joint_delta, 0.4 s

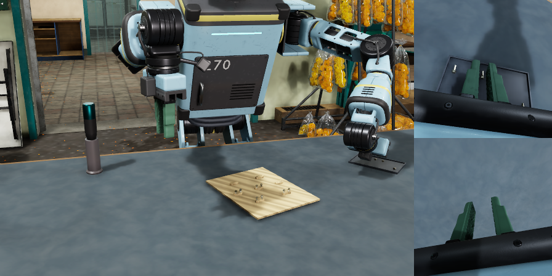R joints 109 21 -47 39 53 -108 -96, 681 -321 238, 1 0 -100, 96 27 1, 26. L joints 108 29 -124 75 89 -112 -3, 432 378 33, -54 68 -50, 78 63 0, 12. Torso joints 412. Base. Camera 1534 -445 513, -92 23 -32, 24 97 0

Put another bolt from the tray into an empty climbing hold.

L495498500495497504499500 B500500500
